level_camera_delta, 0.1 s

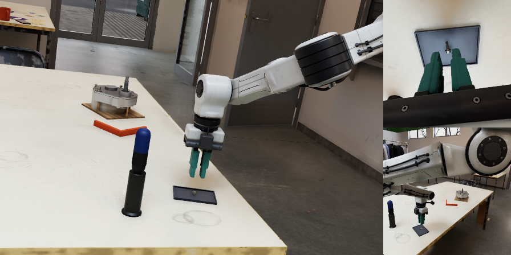R 98 487 1317, 0 100 -1, 99 0 15, 17. Base. Camera 553, 5 27 96, 99 -17 0

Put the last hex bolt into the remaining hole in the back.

R500500500501500500529
